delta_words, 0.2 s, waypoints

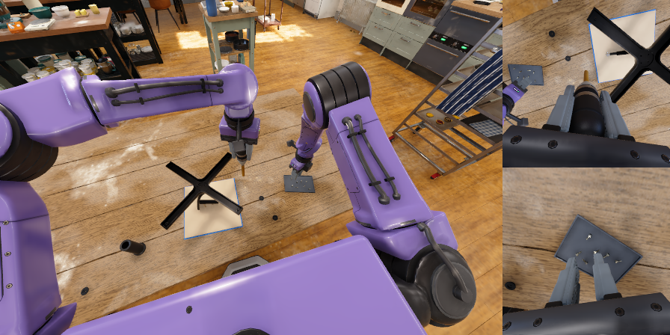R 212 675 415, -1 100 -5, 76 4 65, 23. L -29 396 317, 0 100 -1, -99 0 17, 35. Base. Camera 754, 0 83 56, 100 0 0

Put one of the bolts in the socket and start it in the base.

R left 3 down 1 tipnear 1 cw 12 tipright 1 close 2 L right 4 down 6 away 2 tipaway 0 close 10 B500500500
